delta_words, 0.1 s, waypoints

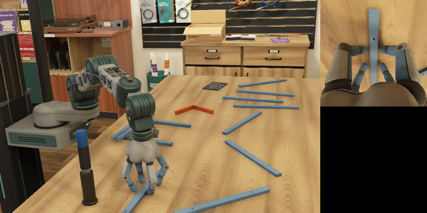R -76 620 1065, 0 100 0, 38 0 -92, 58, tips 0 -38 158, 38 0 158, 0 39 158, -39 0 158. Base. Camera 1400, -2 32 95, 100 5 0

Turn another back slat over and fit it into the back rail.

R down 1 close 10t500505500i494500500m500495500r505500500
